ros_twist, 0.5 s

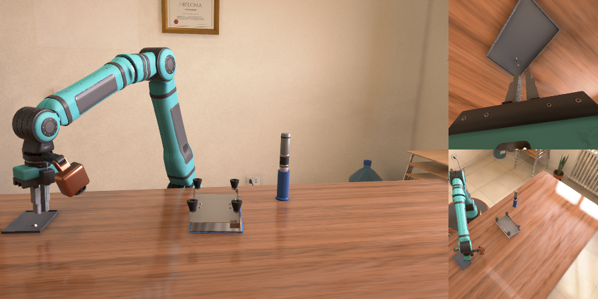R 398 -636 58, -7 -2 -100, -36 93 1, 11. Base. Camera 1427 -802 418, -78 58 -21, 59 80 2

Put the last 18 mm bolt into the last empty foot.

twist: {linear: {x: -0.009, y: -0.015, z: -0.041}, angular: {x: -0.01, y: 0.02, z: 0.05}}
gripper: {position: 0.011}
cmd_vel: {linear: {x: 0.000, y: 0.000}, angular: {z: 0.000}}
